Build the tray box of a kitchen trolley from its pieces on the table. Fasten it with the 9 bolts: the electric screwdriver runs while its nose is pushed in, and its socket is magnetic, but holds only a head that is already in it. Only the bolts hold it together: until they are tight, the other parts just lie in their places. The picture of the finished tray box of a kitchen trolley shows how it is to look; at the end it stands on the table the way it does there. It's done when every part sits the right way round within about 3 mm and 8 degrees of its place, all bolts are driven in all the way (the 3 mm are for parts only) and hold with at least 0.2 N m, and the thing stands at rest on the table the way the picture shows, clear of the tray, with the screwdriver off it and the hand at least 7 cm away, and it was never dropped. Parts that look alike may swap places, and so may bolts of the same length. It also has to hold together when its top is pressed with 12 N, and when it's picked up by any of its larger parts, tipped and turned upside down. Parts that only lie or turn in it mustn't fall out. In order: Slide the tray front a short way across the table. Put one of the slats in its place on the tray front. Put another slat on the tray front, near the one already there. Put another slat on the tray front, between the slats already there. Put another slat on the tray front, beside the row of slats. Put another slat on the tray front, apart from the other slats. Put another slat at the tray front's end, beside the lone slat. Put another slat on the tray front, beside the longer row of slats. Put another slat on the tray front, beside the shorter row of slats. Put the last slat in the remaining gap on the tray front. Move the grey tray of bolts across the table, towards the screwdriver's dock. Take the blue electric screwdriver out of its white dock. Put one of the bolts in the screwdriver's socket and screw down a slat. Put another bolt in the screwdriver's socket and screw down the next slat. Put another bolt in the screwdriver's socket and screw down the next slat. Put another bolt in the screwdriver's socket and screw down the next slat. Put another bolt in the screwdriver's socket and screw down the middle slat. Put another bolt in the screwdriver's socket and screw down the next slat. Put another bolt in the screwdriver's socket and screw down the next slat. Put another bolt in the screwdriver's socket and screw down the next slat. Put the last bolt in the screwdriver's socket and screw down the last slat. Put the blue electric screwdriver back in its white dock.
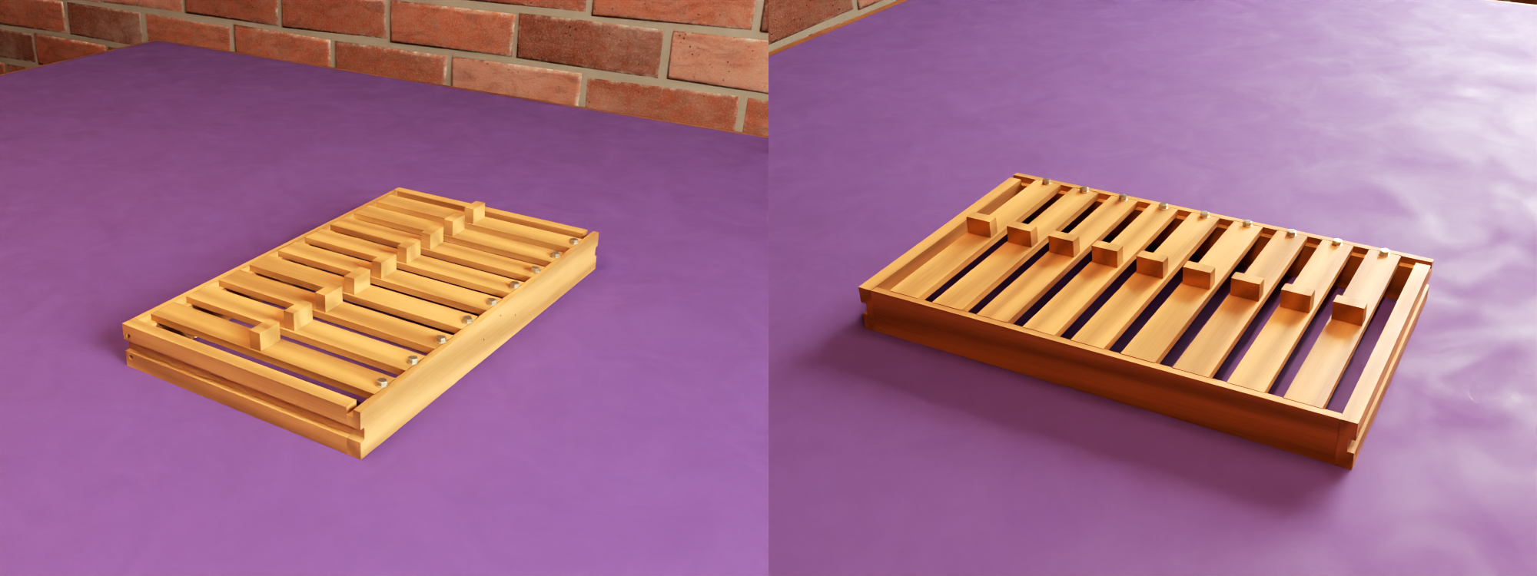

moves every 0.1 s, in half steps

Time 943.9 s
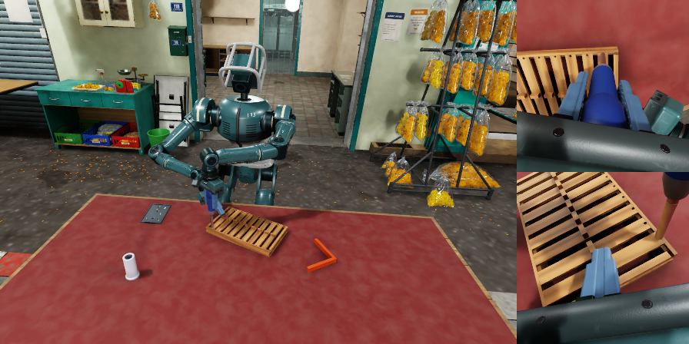C528 R463703533556560443429499429000e374670606 L457683514502600500430501571036e522631547

hold
L500514500
hold
L500514500
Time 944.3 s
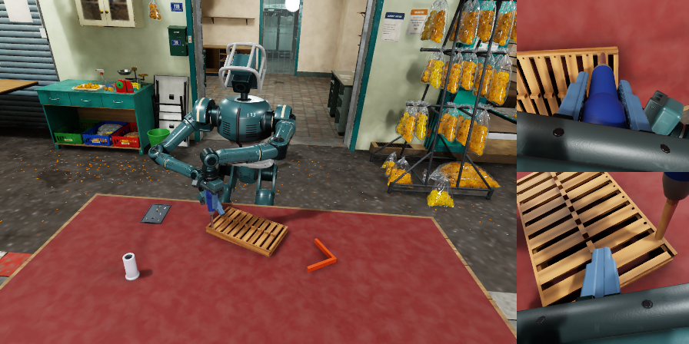C528 R463703533556560443429499429000e374670606 L457683514502600500430501571036e522631547

hold
L500516500
hold
hold
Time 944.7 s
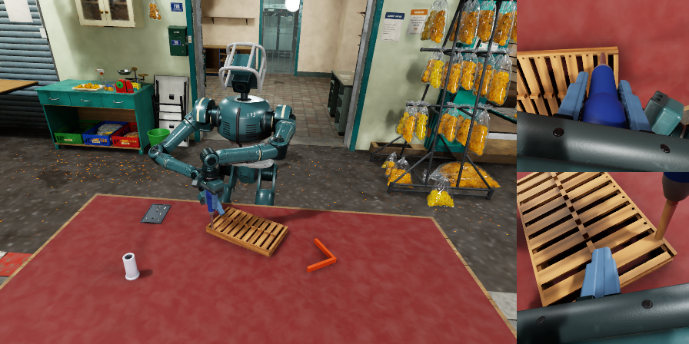C528 R463703533556560443429499429000e374670606 L457683514502600500430501571036e522631547

hold
hold
hold
hold
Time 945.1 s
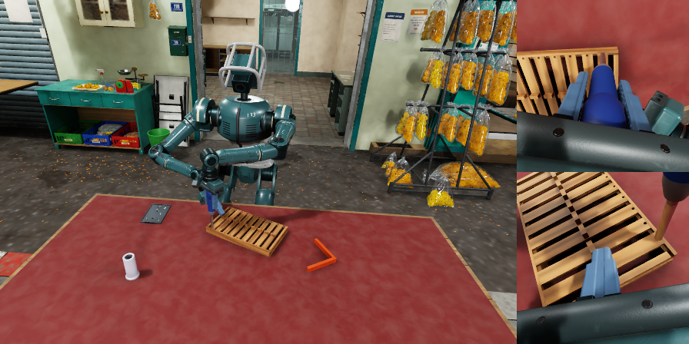C528 R463703533556560443429499429000e374670606 L457683514502600500430501571036e522632547

hold
L500516500
hold
hold
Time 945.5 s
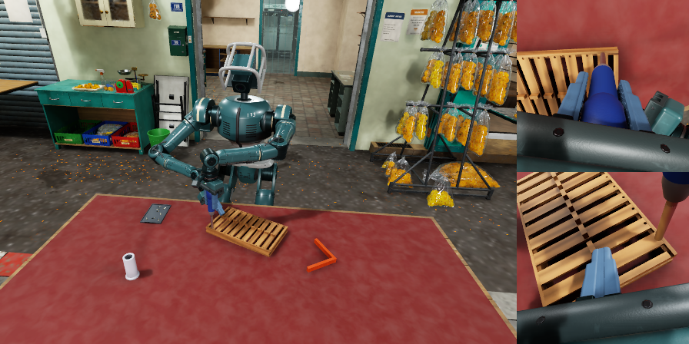C528 R463703533556560443429499429000e374670606 L457684514502600500430501571036e522632547

hold
hold
hold
hold
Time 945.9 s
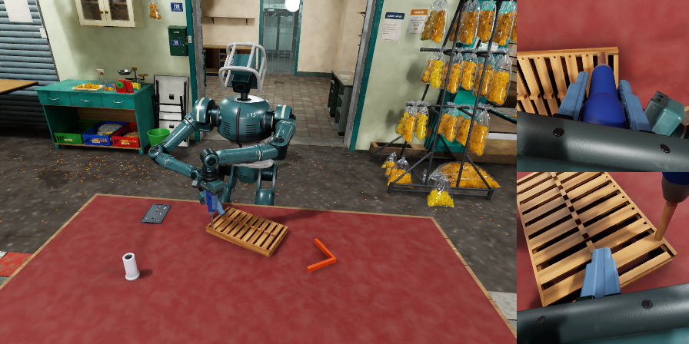C528 R463703533556560443429499429000e374670606 L457684514502600500430501571036e522632547

hold
L500516500
hold
L500514500
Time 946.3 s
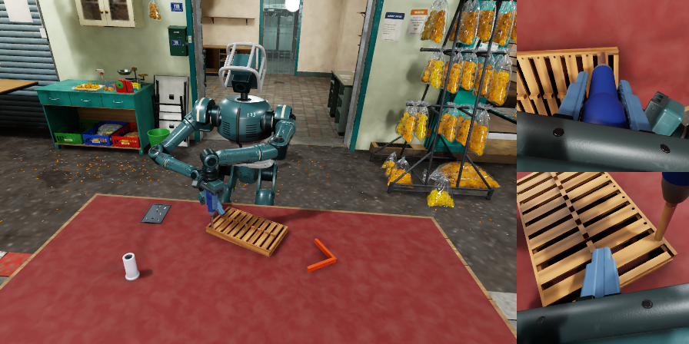C528 R463703533556560443429499429000e374670606 L457684514502600500429501571036e522632547

hold
hold
hold
hold
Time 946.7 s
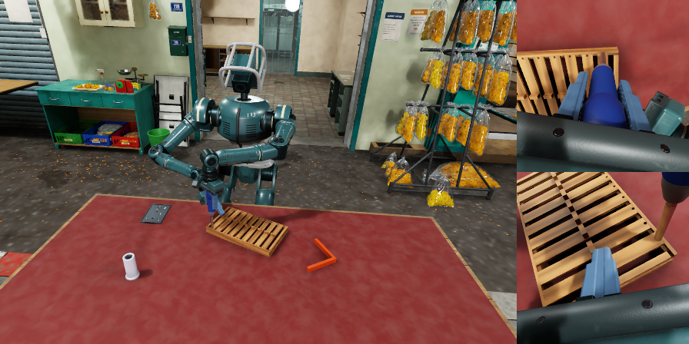C528 R463703533556560443429499429000e374670606 L457684514502600500430501571036e522632547

hold
L500516500
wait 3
Le500494500
hold
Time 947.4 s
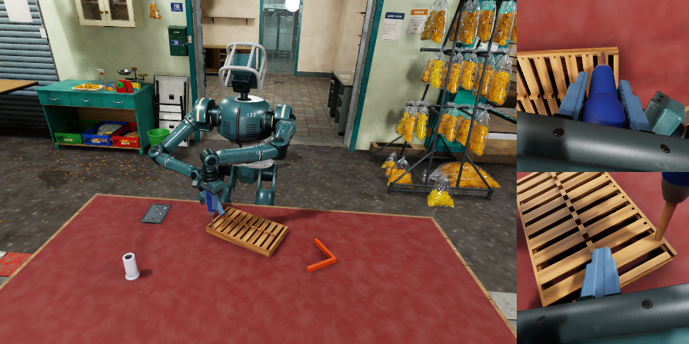C528 R463703533556560443429499429000e375670606 L457684514502600500430501571036e522631547

hold
hold
hold
hold
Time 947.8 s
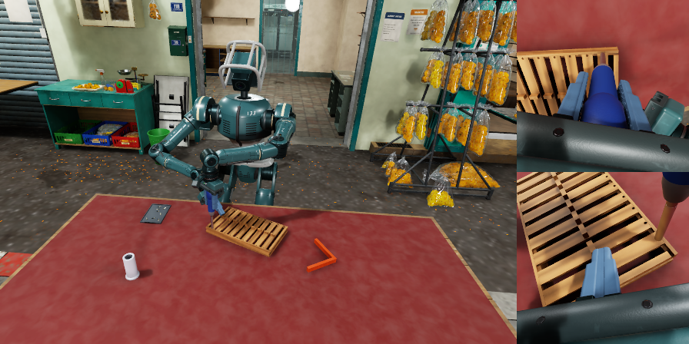C528 R463703533556560443429499429000e375669607 L457684514502600500430501571036e522630547

hold
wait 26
R500502500 L500514500
R503506502 L500510500
R508512506500498500500 L500506500
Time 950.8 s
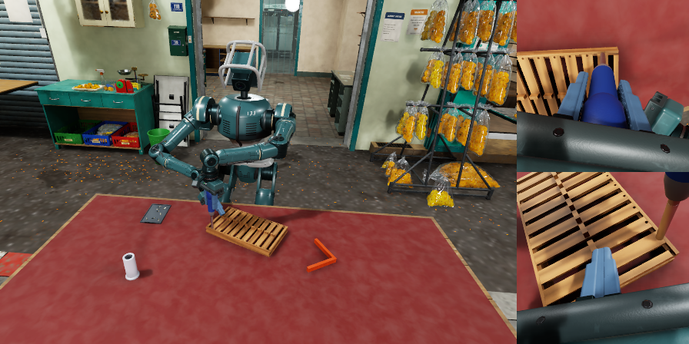C528 R463704533556560443429499429000e375669607 L457684514502600500430501571036e522630547

R507514505 L500500500
R502512501 L498496499
R497512501 L498496499
L500496500
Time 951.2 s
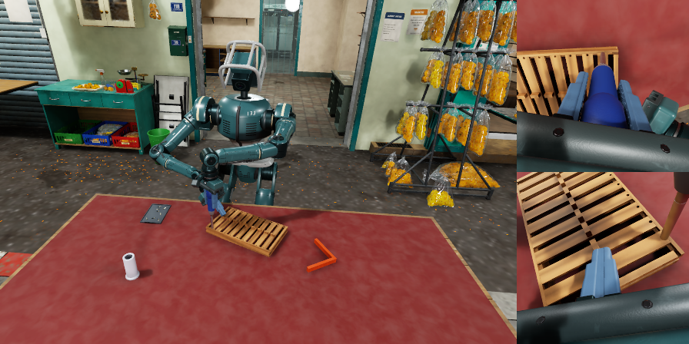C528 R464705534557559443430499429000e375670607 L457683514502600501430501571036e522629547

L500492500
L500488500
L500482500
R499510502 L502478501
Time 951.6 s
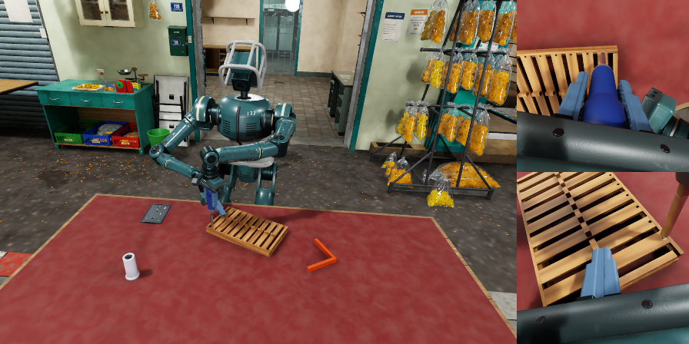C528 R464705534557559443430499429000e375670607 L458681514502600501430501571036e522629547

R499504502 L500476500
R499498502 L500474500
R499490502 L500482500
R497484501
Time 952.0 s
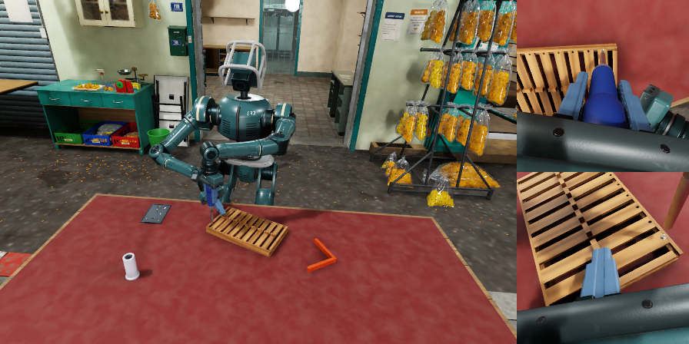C528 R464703534557560444430499429000e375670607 L458677514502600501430501571036e522626547

R487480501501498506500 L500498500
R473478501503496514514
R450482502505492525510
R428490502506488533500
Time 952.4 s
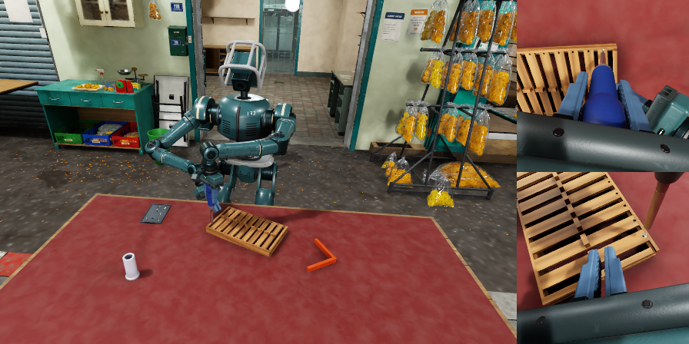C528 R456699534550569447434492426010e371663605 L458677514502600501430501571036e522626547

R410498504509486540500
R401504507511484544500e468434497
R397504510513482545500 L498492503500504500500
R395504508516480545500 L494484508500512500500
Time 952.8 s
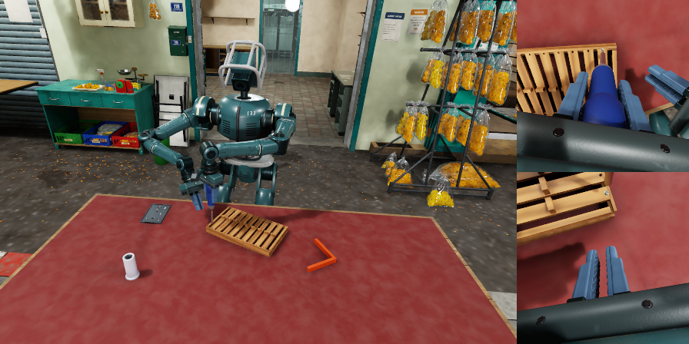C528 R435699535531586459448479417010e364650605 L457676514502600501431501573036e522626547

R396504507517480543500 L490476518500524500500
R395504506518478544500 L485476526500536500500
R395504506520476542500 L479482534500550500500
R396504504522476539500 L473490540501560498500
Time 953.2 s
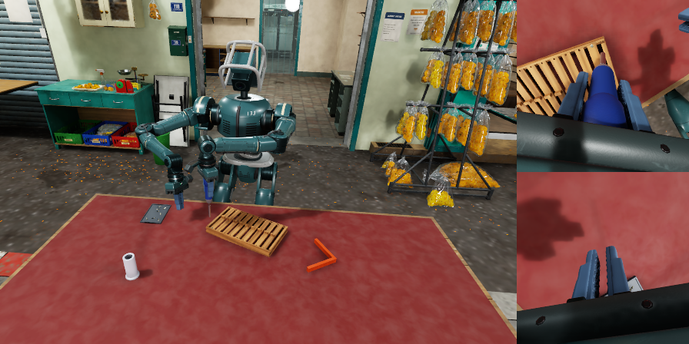C528 R413699536508597475470479407010e362642605 L454672519502600500457501590036e521624547

R396504504523476537500 L471496546501564498500
R397504505526476537500 L473498547500566500500
R400506505527478535500 L476500546500566500500
R406512504525478531500 L474502545502564501500
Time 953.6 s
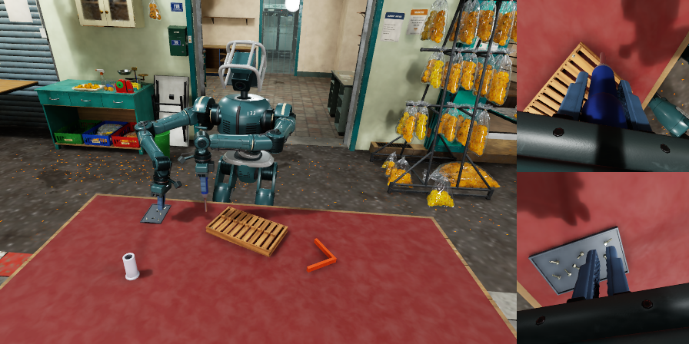C528 R392699536485599493491492401010e362638603 L448672528503600499504501600036e518624548

R421526502519482525500 L474504542502558501500
R443536502514488519500 L478504536500550500500
R467538502509492511500 L486506527500536500500
R484534502504496505500 L492506516500522500500
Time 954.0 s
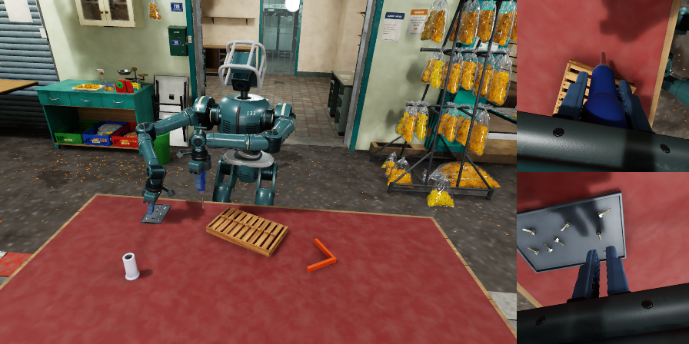C528 R382706536474597501500501400010e364639601 L444673534502600498536501593036e515625549

R497526501 L497502508500512500500
R500516500
R501506498
hold
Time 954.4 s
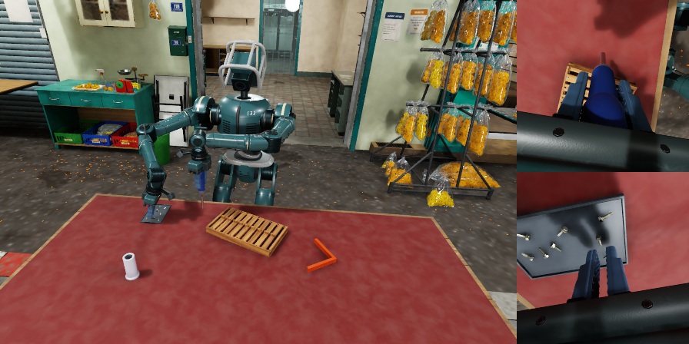C528 R382709536474597501500501400010e365641600 L443674535502600498540501592036e515625549

hold
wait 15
R500504500
R502508501
R502510501502500501500
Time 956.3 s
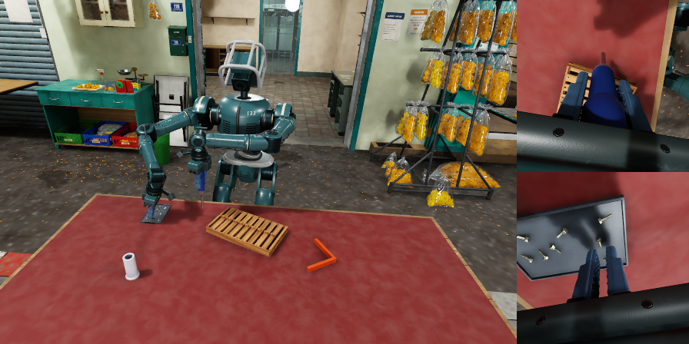C528 R382710536474597501500501400010e365641600 L443674535502600498539501592036e515625549

R500510500
R500510500
R500508500
R502506501
